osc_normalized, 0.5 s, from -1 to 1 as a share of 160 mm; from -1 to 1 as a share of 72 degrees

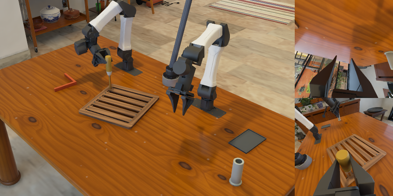R 298 -172 185, 14 90 -40, 99 -15 0, 31. L 346 365 148, 56 14 -82, -24 97 0, 40. Camera 1321 1198 1026, -58 -61 -54, -72 69 -2

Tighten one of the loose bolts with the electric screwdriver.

[-0.003, 0.002, -0.009, -0.002, -0.002, 0.003, 0.44, 0.000, 0.000, 0.000, 0.000, 0.000, 0.000, -0.08]
